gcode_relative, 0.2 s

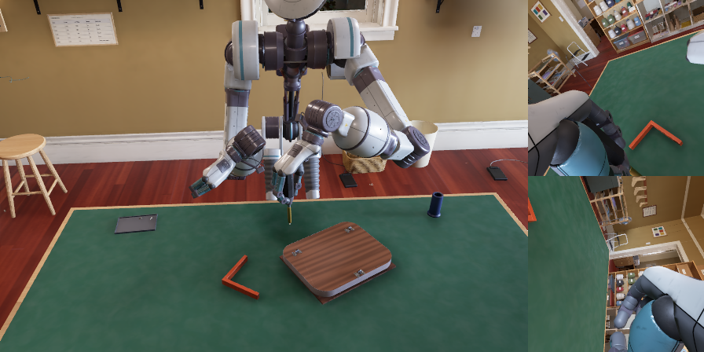R 554 -368 957, -17 -71 -68, 91 -37 17, 0, tips 24 44 133, 27 73 136, 9 55 93. L 709 -64 1045, 2 1 -100, -63 77 -1, 22, tips 23 -38 153, 34 -81 154, 9 -81 154. Base. Camera 1793 -144 1795, -85 0 -53, 2 100 -3

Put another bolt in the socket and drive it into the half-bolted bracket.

T1 G91 G1 X-15.7 Y-23.7 Z-5.7 A5.3 B-1.3 C-12.6 S0.2
T2 G91 G1 X2.5 Y9.3 Z-42.3 A-1.1 B0.0 C4.6 S7.5
